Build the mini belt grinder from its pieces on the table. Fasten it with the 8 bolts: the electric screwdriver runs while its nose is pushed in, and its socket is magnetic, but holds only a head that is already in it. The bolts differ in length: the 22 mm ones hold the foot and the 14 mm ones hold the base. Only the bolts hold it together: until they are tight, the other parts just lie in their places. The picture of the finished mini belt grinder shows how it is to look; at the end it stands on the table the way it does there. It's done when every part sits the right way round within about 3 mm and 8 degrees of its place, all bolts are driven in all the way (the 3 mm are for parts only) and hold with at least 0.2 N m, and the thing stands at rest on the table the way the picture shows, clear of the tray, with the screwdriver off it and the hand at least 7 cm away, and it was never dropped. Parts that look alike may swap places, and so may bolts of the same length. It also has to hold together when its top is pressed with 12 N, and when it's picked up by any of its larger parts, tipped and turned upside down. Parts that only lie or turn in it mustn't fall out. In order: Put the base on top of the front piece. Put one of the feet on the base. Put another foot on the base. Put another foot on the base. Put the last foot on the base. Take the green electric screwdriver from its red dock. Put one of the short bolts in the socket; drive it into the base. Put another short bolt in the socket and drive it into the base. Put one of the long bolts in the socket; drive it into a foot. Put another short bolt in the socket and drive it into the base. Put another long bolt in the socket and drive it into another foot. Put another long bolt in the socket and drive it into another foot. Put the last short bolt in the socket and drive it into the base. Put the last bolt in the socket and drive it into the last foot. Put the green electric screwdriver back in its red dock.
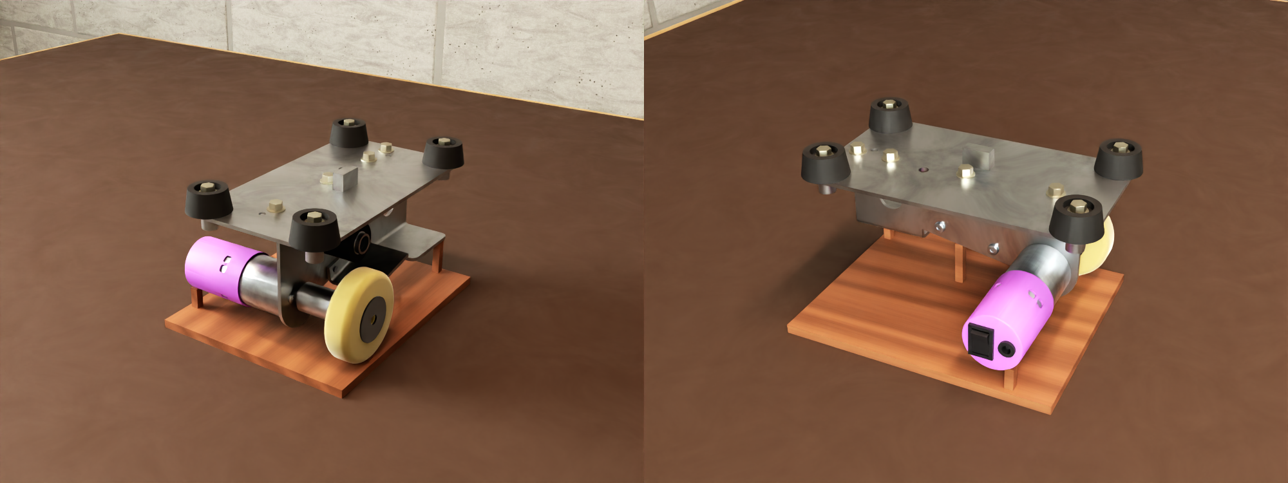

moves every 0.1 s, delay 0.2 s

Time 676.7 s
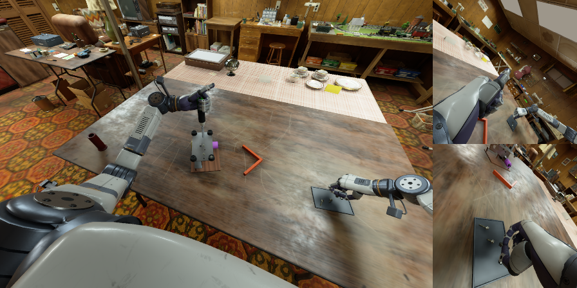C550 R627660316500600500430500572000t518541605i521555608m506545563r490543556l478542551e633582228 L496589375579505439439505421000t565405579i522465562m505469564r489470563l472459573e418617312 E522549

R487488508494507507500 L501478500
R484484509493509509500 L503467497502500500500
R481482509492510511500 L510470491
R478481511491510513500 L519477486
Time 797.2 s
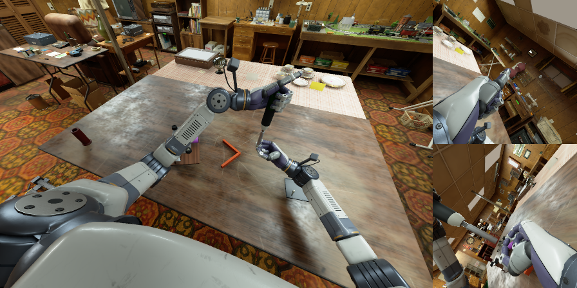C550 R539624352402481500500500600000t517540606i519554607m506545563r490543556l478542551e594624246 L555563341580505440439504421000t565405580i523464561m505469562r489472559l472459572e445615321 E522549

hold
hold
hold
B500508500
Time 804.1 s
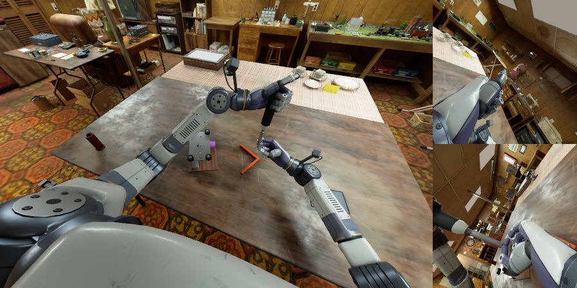C550 R539620352402479501500507600000t518540606i519554607m506545563r490543556l478542551e595624245 L555563341580505440440504420000t556401578i523464561m505469562r489472559l472459572e441613323 E522549

hold
hold
Lt499500500
hold
hold
hold
hold
Rt501510494
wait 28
Rt501507496i502491494
R500501500t500502499i500497499
Rt500499500i500501500
R499501500t500496500i500504500
R500501499t500494500i499506499m500500501r500500501
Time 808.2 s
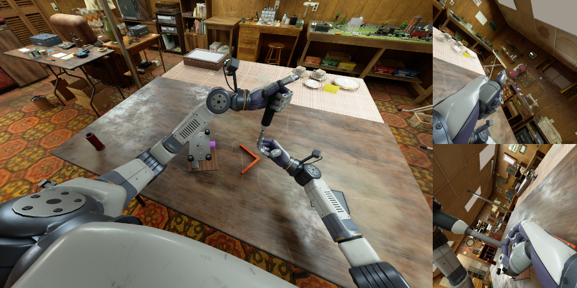C550 R539620352402479502500507600000t518540606i519554607m506545563r490543556l478542551e595624245 L555563341580505440440504420000t554400578i523464561m505469562r489472559l472460572e441613323 E522549

R503501499t500491500i499508500m500499505r500499502l500499501
R508500500t499494500m500498507r500498506l501498505
R515500500m500498508r500499504l500498504
R520500500500499499500m500500506r500499503l501498506
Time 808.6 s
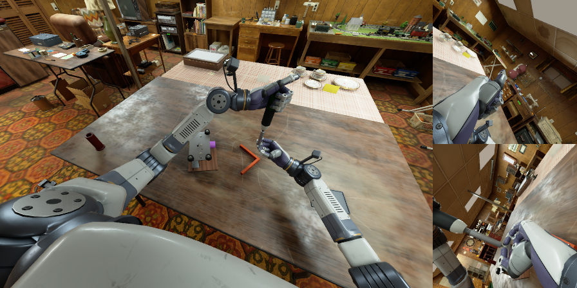C550 R540621352402479501500507600003t518534606i518560607m506544564r490543556l478542551e595624245 L555563341580505440440504420000t554400578i523464561m505469562r489472559l472460572e442613323 E522549

R519500501501497495500m500501504r500498504
R514498502503495490500m500500502l501499504 L498500500
R504497503505493486500t500501500m500500502l500500502 L490502500
R496497503505492484500r500500502 L481503500
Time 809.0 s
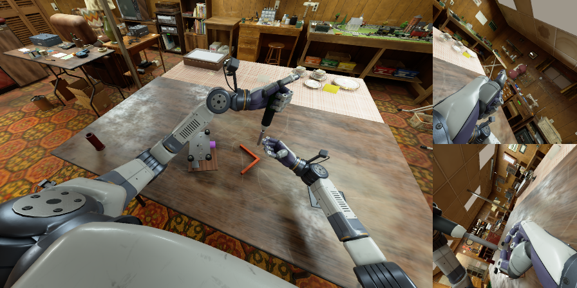C550 R547621352402481500499507600007t517531606i518563608m506543572r490540562l479539557e598622246 L555563341580505440440504420000t554400578i523464561m505469562r489472559l472460572e441613323 E522549

R491497504505491483500 L472504499
R491497504505491483500r500501501 L466505499
R491497504506491483500r500501501 L463507500
R491497504506491483500 L461507501
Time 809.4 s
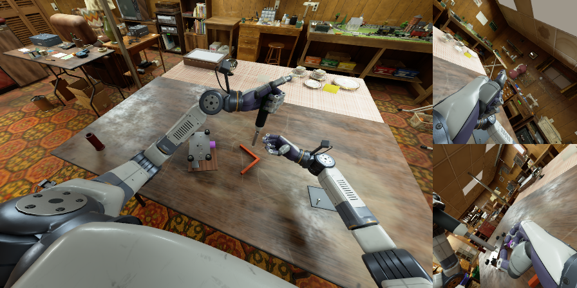C550 R546621353401503488488501599007t517531606i518563608m506543574r490539565l479539559e602616252 L549564341580505440440504420000t554400578i523464561m505469562r489472559l472460572e435614321 E522549

R490496504505491483500 L460507501500501500500
R490496504505491483500e506478519 L460508501
R491496504505491483500 L460507501
R491496504506491483500 L461507501
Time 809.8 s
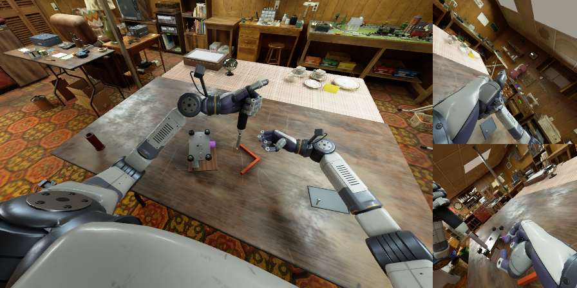C550 R543621354407527477476498597006t517532606i518563608m506543574r490540566l479539559e604608260 L533568341580505440440504420000t554400578i523464561m505469562r489472559l472460572e421615315 E522549

R490496503506491483500 L461507500
R489497503506491483500 L461508500
R488497503507491483500 L462509501
R487498503508491484500 L463510502501501500500
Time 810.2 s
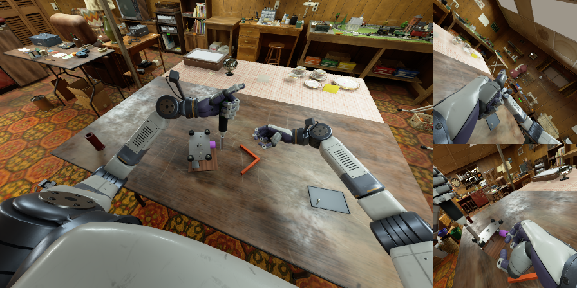C550 R539620355420551469463498593006t517532606i518563608m506543574r490540566l479539559e605600268 L516571342580505440440504420000t554400578i523464561m505469562r489472559l472460572e409615307 E522549

R486499503510492485500 L466510502
R485500502511492486500 L471511500
R485500502511492486500 L479513499
R485501502511491486500 L487516499
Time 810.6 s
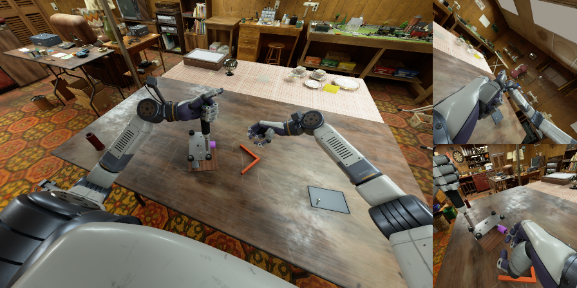C550 R535620356438571467451498587006t517532606i518563608m506543574r490540566l479539559e604593274 L501575343580504440440504420000t554400578i523464561m505469562r489472559l472460572e401616297 E522549

R484501502512491487500e495487511 L494515500
R484502502512491487500 L498513500
R484501502512491486500 L500507500
R484502502511492486500 L501502499
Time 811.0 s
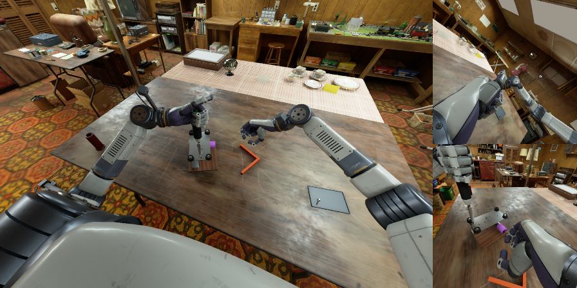C550 R529621358457586473440495580006t517532606i518563608m506543574r490540566l479539559e602589279 L495581342580504440439504421000t554400578i523464561m505469562r489472559l472460572e399618291 E522549

R484502502511492486500
R485502502511492487500
R487502501510493489500
R488502500509493490500
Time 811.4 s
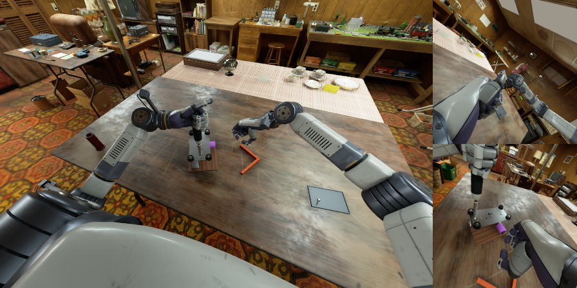C550 R523623359478596484430496571006t517532606i518563608m506543574r490540566l479539559e598584284 L495583342579504439439504421000t554400578i523464561m505469562r489472559l472460572e400618290 E522549

R490502500507494491500
R491502501506495492500
R493501501505497494500
R495500500504498496500
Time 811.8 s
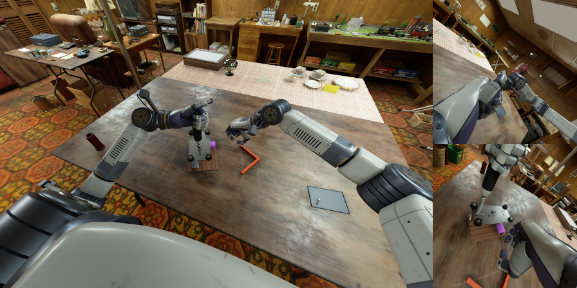C550 R519624360494600495423499563006t517532606i518563608m506543574r490540566l479539559e595582287 L495583342579504439439504421000t554400578i523464561m505469562r489472559l472460572e400618290 E522549

hold
hold
R500500500
hold
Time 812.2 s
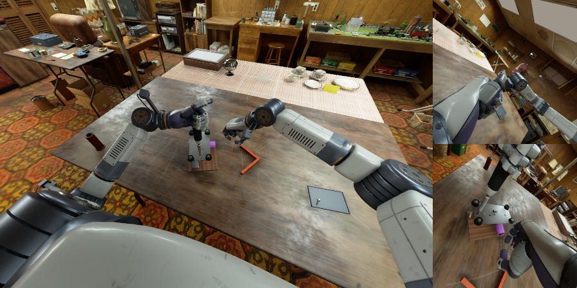C550 R517624360500600500421500561006t517532606i518563608m506543574r490540566l479539559e594580288 L495583342579504439439504421000t554400578i523464561m505469562r489472559l472460572e400618290 E522549

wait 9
L500500499
L502501499
L502501499
L502501499
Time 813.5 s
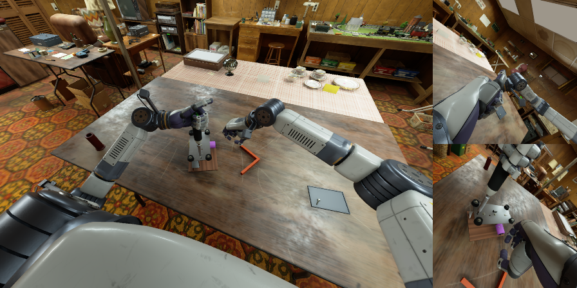C550 R517624360500600500421500561006t517532606i518563608m506543574r490540566l479539559e594580288 L495583342579504439439504421000t554400578i523464561m505469562r489472559l472460572e400618290 E522549

L501502499
L500503499
L500502500
L500502500
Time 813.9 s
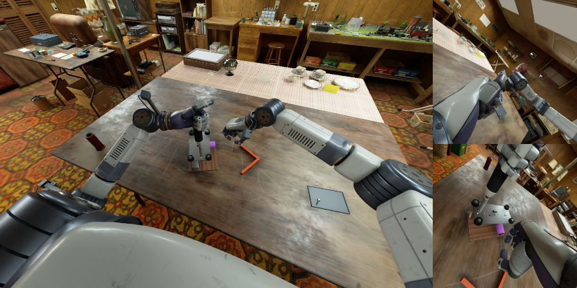C550 R517624360500600500421500561006t517532606i518563608m506543574r490540566l479539559e594580288 L496584342579504439439504421000t554400578i523464561m505469562r489472559l472460572e400619290 E522549

L500503500
L500500500
hold
hold
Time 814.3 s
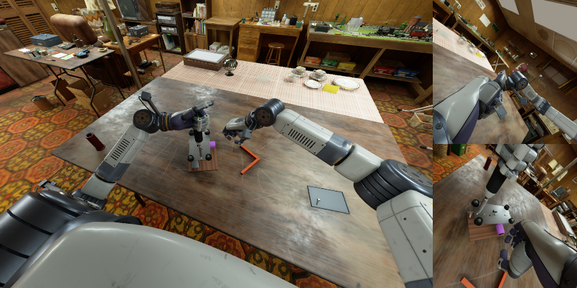C550 R517624360500600500421500561006t517532606i518563608m506543574r490540566l479539559e594580288 L496585342579505439439505421000t554400578i523464561m505469562r489472559l472460572e400619290 E522549

L500499500
hold
hold
hold
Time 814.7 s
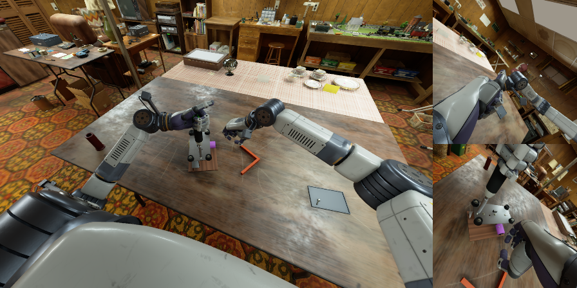C550 R517624360500600500421500561006t517532606i518563608m506543574r490540566l479539559e594580288 L496585342579505439439504421000t554400578i523464561m505469562r489472559l472460572e400619290 E522549

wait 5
L501500500
hold
L501500501
L500500501
L499501500500500500500
L498501499
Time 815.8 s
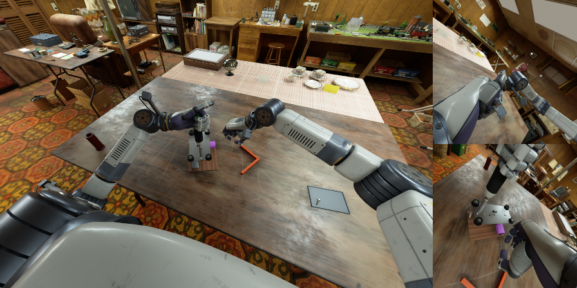C550 R517624360500600500421500561006t517532606i518563608m506543574r490540566l479539559e594580288 L496585342579505439439504421000t554400578i523464561m505469562r489472559l472460572e400619290 E522549

hold
L500500498
L501500497
L501501498
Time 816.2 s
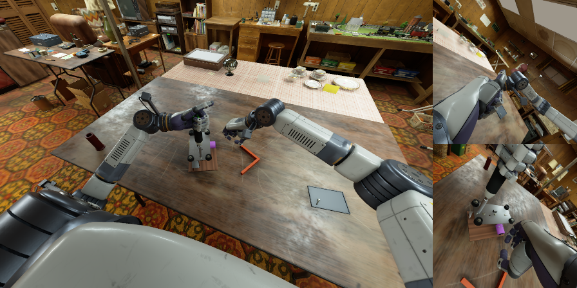C550 R517624360500600500421500561006t517532606i518563608m506543574r490540566l479539559e594580288 L495585342579504439439504421000t554400578i523464561m505469562r489472559l472460572e400619289 E522549

L502501499
L502501500
L502500501
hold
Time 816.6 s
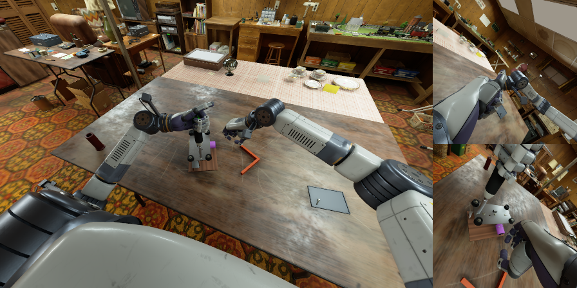C550 R517624360500600500421500561006t517532606i518563608m506543574r490540566l479539559e594580288 L496586342579504439439505421000t554400578i523464561m505469562r489472559l472459572e400620289 E522549

L499500500
hold
hold
hold
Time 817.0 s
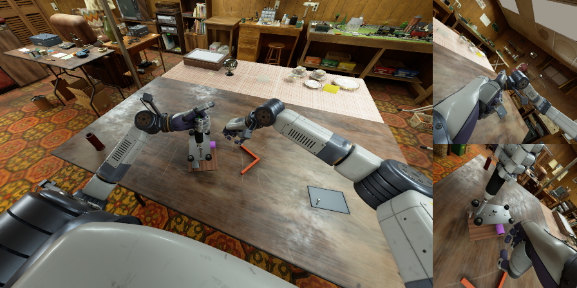C550 R517624360500600500421500561006t517532606i518563608m506543574r490540566l479539559e594580288 L496586342579505439439504421000t554400578i523464561m505469562r489472559l472460572e400620289 E522549

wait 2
Le508507497
L500500499
L500501500
L500502500
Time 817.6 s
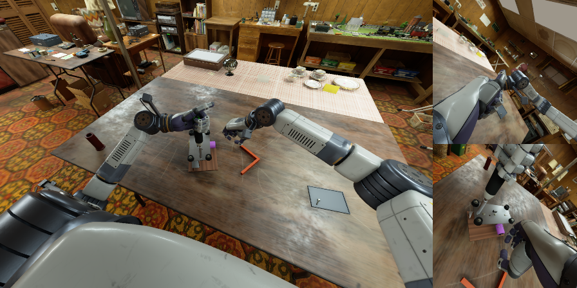C550 R517624360500600500421500561006t517532606i518563608m506543574r490540566l479539559e594580288 L496586342579504439439504421000t554400578i523464561m505469562r489472559l472460572e402621289 E522549

L500503500
L500503499
L500499500
hold
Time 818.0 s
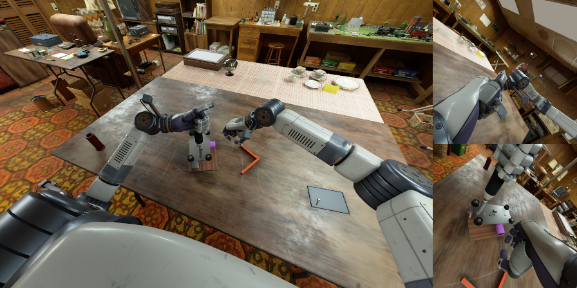C550 R517624360500600500421500561006t517532606i518563608m506543574r490540566l479539559e594581288 L496587342579505439439505421000t554400578i523464561m505469562r489472559l472460572e403622288 E522549

hold
hold
hold
hold
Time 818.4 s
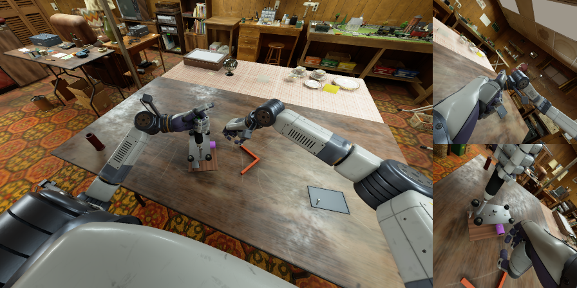C550 R517625360500600500421500561006t517532606i518563608m506543574r490540566l479539559e594581288 L496587342579504439439504421000t554400578i523464561m505469562r489472559l472460572e403622288 E522549

L500500500
L500502500
L500503499
L500505499
hold
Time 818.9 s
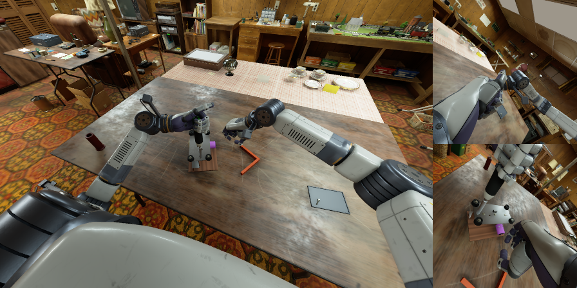C550 R517624360500600500421500561006t517532606i518563608m506543574r490540566l479539559e594581288 L496587342579504439439505421000t554400578i523464561m505469562r489472559l472460572e403622288 E522549

hold
hold
hold
hold
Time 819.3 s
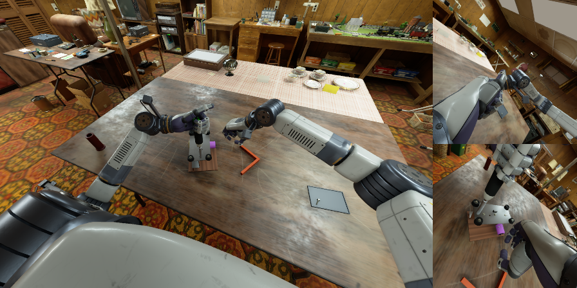C550 R517624360500600500421500561006t517532606i518563608m506543574r490540566l479539559e594581288 L496587342579505439439505421000t554400578i523464561m505469562r489472559l472460572e403622288 E522549

hold
L500503501
L500504501
hold
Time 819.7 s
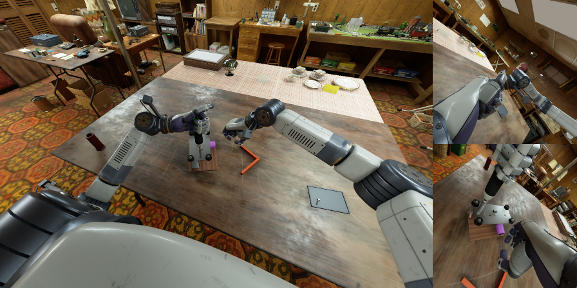C550 R517624360500600500421500561006t517532606i518563608m506543574r490540566l479539559e594581288 L496588342579505439439505421000t554400578i523464561m505469562r489472559l472460572e403622288 E522549

hold
hold
L500504501
hold
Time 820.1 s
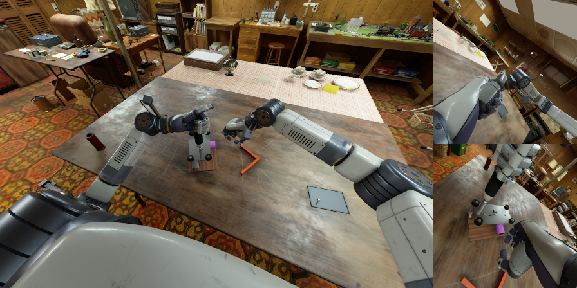C550 R517624360500600500421500561006t517532606i518563608m506543574r490540566l479539559e594581288 L496588342579505440439505421000t554400578i523464561m505469562r489472559l472460572e403622288 E522549

L500504500
hold
hold
L500504501
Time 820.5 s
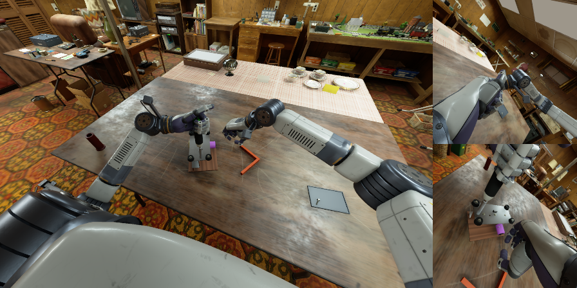C550 R517624360500600500421500561006t517532606i518563608m506543574r490540566l479539559e594581288 L496588342579506440439505421000t554400578i523464561m505469562r489472559l472460572e403622288 E522549

hold
hold
hold
L500504501
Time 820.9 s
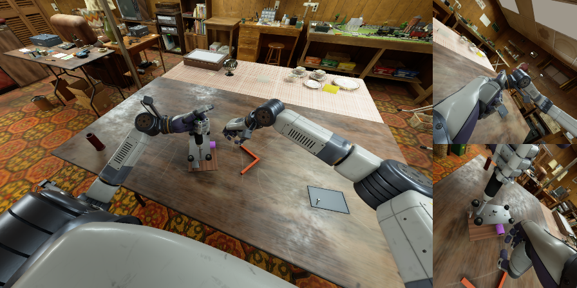C550 R517624360500600500421500561006t517532606i518563608m506543574r490540566l479539559e594581288 L496588342579506440439505421000t554400578i523464561m505469562r489472559l472460572e403622288 E522549

hold
hold
L500504500
hold
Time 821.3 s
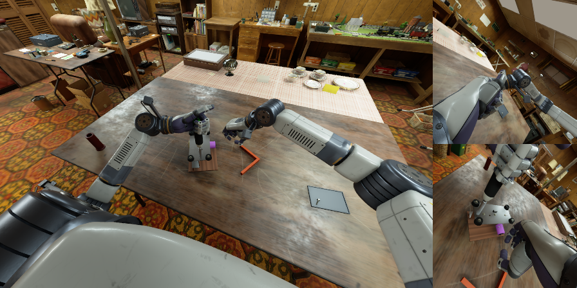C550 R517624360500600500421500561006t517532606i518563608m506543574r490540566l479539559e594581288 L496589342579506440439505421000t554400578i523464561m505469562r489472559l472460572e403622288 E522549

hold
L500504501
hold
hold
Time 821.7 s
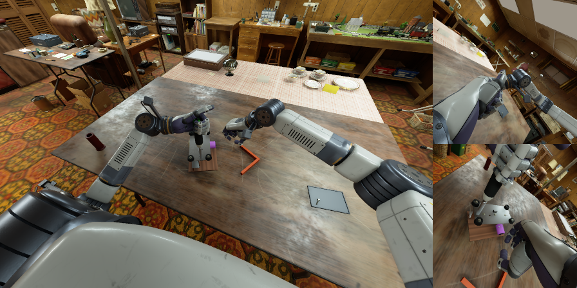C550 R517624360500600500421500561006t517532606i518563608m506543574r490540566l479539559e594581288 L496589342579506440439505421000t554400578i523464561m505469562r489472559l472459572e403622288 E522549

hold
L500504500
L500504500
hold
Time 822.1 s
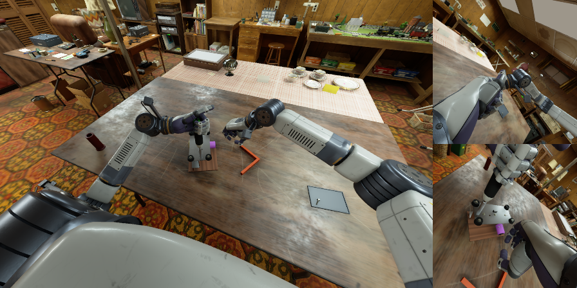C550 R517624360500600500421500561006t517532606i518563608m506543574r490540566l479539559e594581288 L496589342580506440439505421000t554400578i523463561m505469563r489471559l472459573e403622288 E522549

hold
L500504501
hold
hold
hold
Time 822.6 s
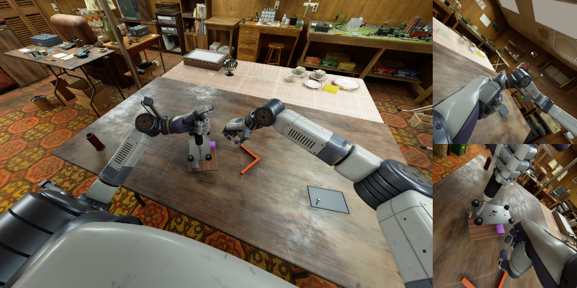C550 R517624360500600500421500561006t517532606i518563608m506543574r490540566l479539559e594581288 L496589342579506440439505421000t554400578i523464561m505469562r489472559l472459573e403622288 E522549

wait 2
R503501499500501500500
R510503496500503500500
R519505493500505500500
R528507489500508500500
R534509486500510500500
R539510483499512500500
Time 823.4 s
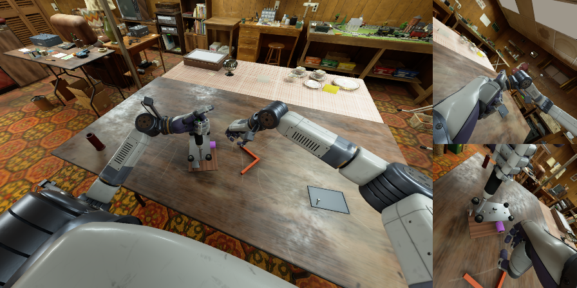C550 R521625359500600500423500564006t517532606i518563608m506543574r490540566l479539559e598581286 L496589342579506440439505421000t554400578i523464561m505469562r489472559l472459573e403622288 E522549

R542511483499512500500 L500504500
R543511484500512500500e530501469
R542511484500512500500
R541511483500512500500
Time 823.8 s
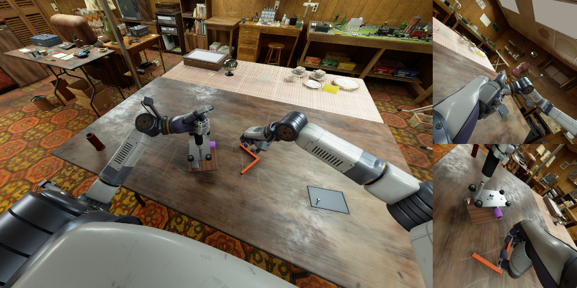C550 R536629352500600500434500575006t517532606i518563608m506543574r490540566l479539559e609584275 L496589342579506440439505421000t554400578i523464561m505469562r489472559l472459573e403622288 E522549

R540511483499513500500
R541511483499513500500
R542510483500512500500
R542511482500512500500
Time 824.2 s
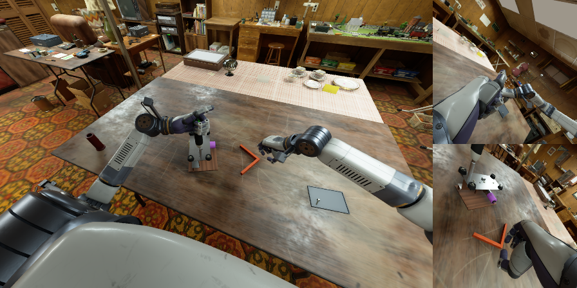C550 R553633345500600500448500586006t517532606i518563608m506543574r490540566l479539559e620585262 L496589342579506440439505421000t554400578i523464561m505469562r489472559l472459573e403622288 E522549

R542511482500512500500
R543511483499512500500e515494467
R543511483499512500500
R544510484500513499500
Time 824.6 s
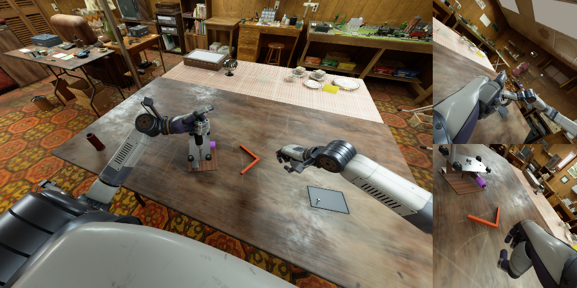C550 R571638338500600501464499593006t517532606i518563608m506543574r490540566l479539559e627585247 L496589342579506440439505421000t554400578i523464561m505469562r489472559l472459573e403622288 E522549

R543510484500512499500
R540510484500512500500
R537510485500511500500
R534509486500510500500
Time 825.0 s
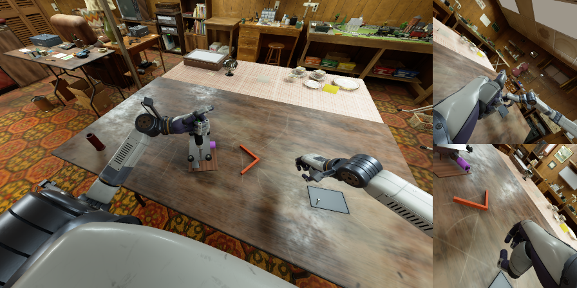C550 R589642330500600500481500598006t517532606i518563608m506543574r490540566l479539559e632582234 L496589342579506440439505421000t554400578i523464561m505469562r489472559l472459573e403622288 E522549

R530508488499509500500
R525507490499507500500
R521506492500506500500
R516504494500505499500
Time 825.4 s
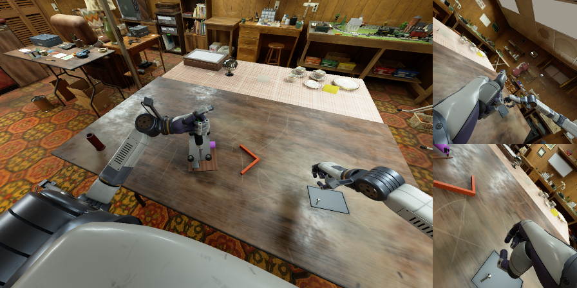C550 R603645324500600500496500600006t517532606i518563608m506543574r490540566l479539559e634580224 L496589342579506440439505421000t554400578i523464561m505469562r489472559l472459573e403622288 E522549

R511503495
R505502498500502500500 L500504501
hold
R500500501500500500500
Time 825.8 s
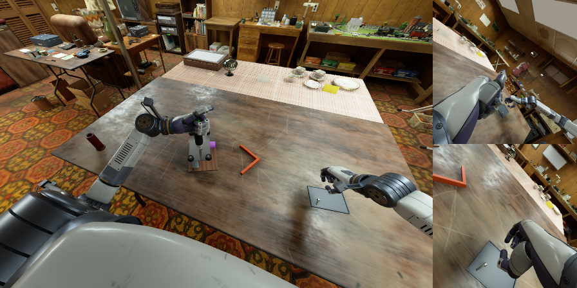C550 R610647321500600500502500600006t517532606i518563608m506543574r490540566l479539559e634579220 L496589342579506440439505421000t554400578i523464561m505469562r489472559l472459573e403622288 E522549

hold
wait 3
L500499501
L499491500
L500480500
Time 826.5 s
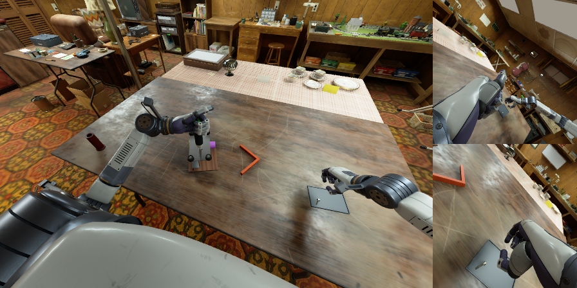C550 R610647321500600500503500600006t517532606i518563608m506543574r490540566l479539559e634579220 L496589342579506440439505421000t554400578i523464561m505469562r489472559l472459573e403622288 E522549

L501469500
L508468500501499500500
L517474500
L526481501
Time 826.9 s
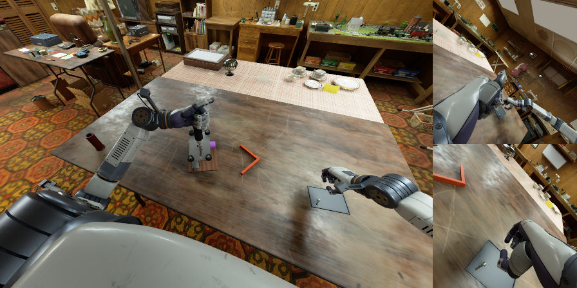C550 R610647321500600500503500600006t517532606i518563608m506543574r490540566l479539559e635579219 L496580342579504439439504421000t554400578i523464561m505469562r489472559l472459573e402620290 E522549

L531487502
L532490501
L532491501
L532490501
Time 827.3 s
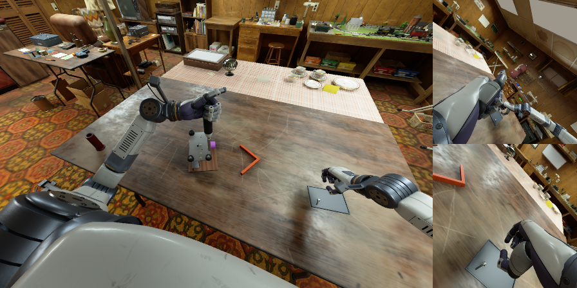C550 R610647321500600500503500600006t517532606i518563608m506543574r490540566l479539559e634579219 L507573342580505440440505420000t554400578i523464561m505469562r489472558l472459573e405618299 E522549

L533490501
L532490501
L532489501
L531489500
